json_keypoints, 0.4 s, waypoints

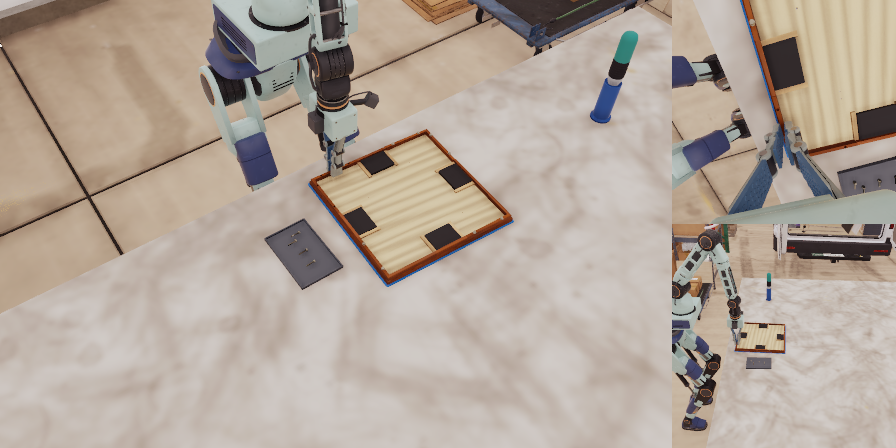R 352 -76 31, 0 0 -100, 100 -6 0, 5. Base. Camera 1214 -636 1099, -53 34 -78, 56 83 -1
{"arm": {"points": [351.7, -75.7, 151.1, 339.6, -75.1, 31.0, 364.6, -76.4, 31.1]}, "base": [0.0, 0.0, 0.000]}

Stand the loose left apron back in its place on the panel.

{"arm": {"points": [351.6, -75.6, 151.2, 332.0, -74.6, 31.1, 372.0, -76.8, 31.2]}, "base": [0.0, -0.1, 0.000]}
